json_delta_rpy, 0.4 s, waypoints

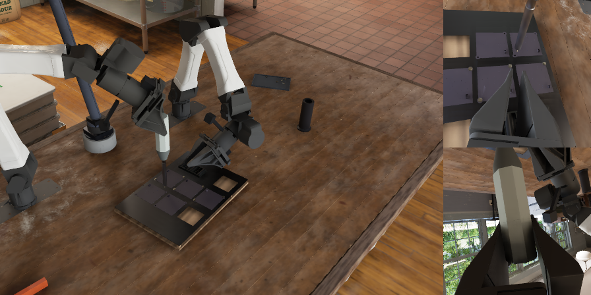R 324 -25 229, 55 58 -61, -73 69 0, 34. L 340 53 86, -15 -85 -50, -98 18 0, 12. Camera 1034 -653 883, -51 62 -60, 75 66 4

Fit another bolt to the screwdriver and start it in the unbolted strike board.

{"right": {"position": {"x": 0.3, "y": 0.1, "z": -5.1}, "rotation": {"roll": -0.3, "pitch": 0.0, "yaw": 0.1}, "grip": 0.32}, "left": {"position": {"x": -0.2, "y": 0.4, "z": -0.1}, "rotation": {"roll": 0.1, "pitch": 0.0, "yaw": 0.1}}}
